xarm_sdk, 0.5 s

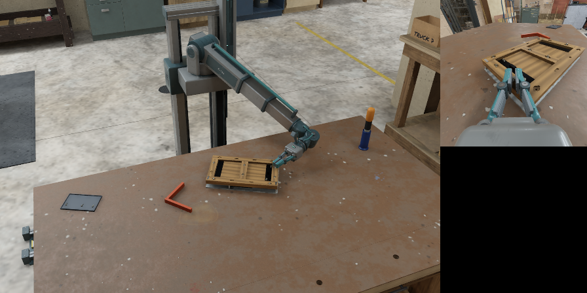R 744 132 61, 37 -92 -15, -93 -38 2, 6. Base. Camera 2134 -567 1209, -79 25 -56, 31 95 -2
arm.set_servo_cartesian([743.7, 131.6, 61.0, 172.8, -81.3, -60.7])
arm.set_gripper_position(51)
base.move(0.0, 0.0, 0.0)

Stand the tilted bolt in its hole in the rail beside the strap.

arm.set_servo_cartesian([743.8, 131.7, 58.1, 172.7, -81.3, -60.6])
arm.set_gripper_position(177)
base.move(0.0, 0.1, 0.0)
